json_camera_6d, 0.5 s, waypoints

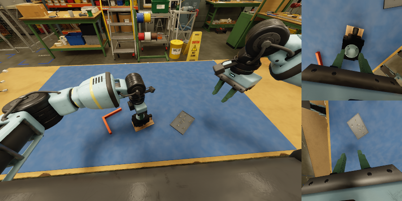R 283 -21 410, 0 64 76, -42 -69 59, 36. L -60 73 546, 0 64 77, 43 69 -58, 42. Base. Head -4 50. Camera 1342, 0 -64 -77
{"right": {"position": [0.283, -0.021, 0.410], "rotation": [-0.908, 0.320, -0.268, -0.418, -0.694, 0.586], "gripper": 0.036}, "left": {"position": [-0.060, 0.073, 0.546], "rotation": [0.902, -0.331, 0.277, 0.432, 0.695, -0.575], "gripper": 0.042}, "base": [0.000, 0.000, 0.000], "head": [-0.071, 0.872]}

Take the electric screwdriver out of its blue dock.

{"right": {"position": [0.284, -0.021, 0.410], "rotation": [-0.909, 0.320, -0.268, -0.418, -0.694, 0.586], "gripper": 0.036}, "left": {"position": [-0.060, 0.050, 0.520], "rotation": [0.901, -0.332, 0.278, 0.433, 0.695, -0.573], "gripper": 0.042}, "base": [0.000, 0.000, 0.000], "head": [-0.071, 0.872]}
